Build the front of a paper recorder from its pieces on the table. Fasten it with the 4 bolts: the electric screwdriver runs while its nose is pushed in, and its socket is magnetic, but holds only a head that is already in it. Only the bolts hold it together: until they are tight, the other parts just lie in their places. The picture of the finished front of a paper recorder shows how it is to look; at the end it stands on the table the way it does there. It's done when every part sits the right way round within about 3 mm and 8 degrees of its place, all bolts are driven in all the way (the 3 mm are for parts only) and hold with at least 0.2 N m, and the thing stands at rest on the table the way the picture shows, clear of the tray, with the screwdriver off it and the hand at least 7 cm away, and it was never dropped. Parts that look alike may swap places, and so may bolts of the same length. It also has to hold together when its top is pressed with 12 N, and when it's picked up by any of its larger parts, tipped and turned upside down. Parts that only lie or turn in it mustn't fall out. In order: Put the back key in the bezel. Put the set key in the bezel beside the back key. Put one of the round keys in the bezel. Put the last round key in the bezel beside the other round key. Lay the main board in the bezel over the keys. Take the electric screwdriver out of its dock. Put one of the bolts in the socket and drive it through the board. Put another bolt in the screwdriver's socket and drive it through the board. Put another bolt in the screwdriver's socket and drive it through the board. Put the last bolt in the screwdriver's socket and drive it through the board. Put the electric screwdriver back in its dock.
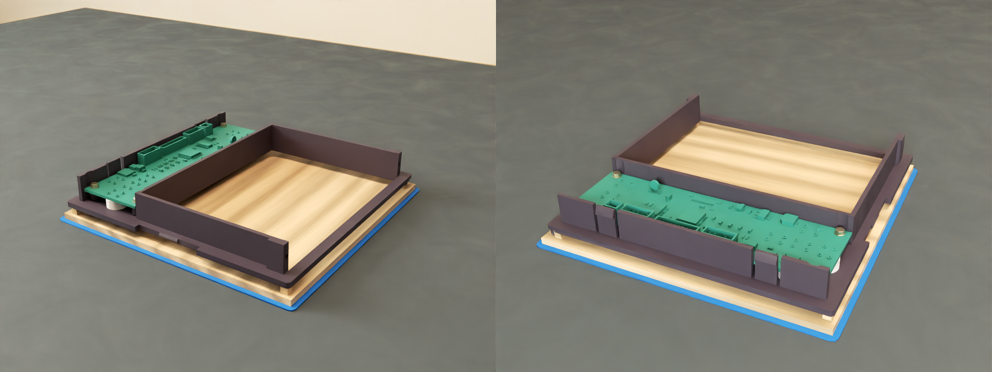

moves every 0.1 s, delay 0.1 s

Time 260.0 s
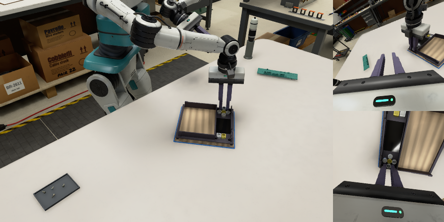C537 R556672480506600499402506517016e484583460 L551628528574547452437525426027e545591621

R497501500
hold
R498501500500500502500
R499501500500500504500
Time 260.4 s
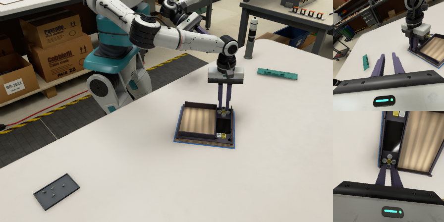C537 R556672480505600499402505517016e484583460 L551628528574547452437525426027e545591621

R500502500501500505500
R501502500501500504500
hold
hold
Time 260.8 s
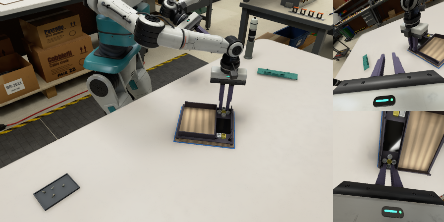C537 R556672480500600500402500517016e487583462 L551628528574547452437525426027e545591621

hold
hold
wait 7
R501501500500500500515
R501501500500500500504
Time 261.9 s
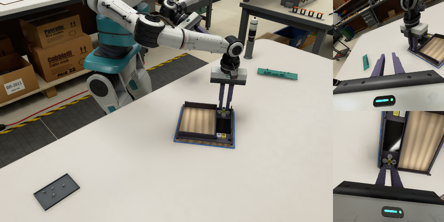C537 R556672480500600500401500517016e487583462 L551628528574547452437525426027e545591621

hold
hold
hold
hold
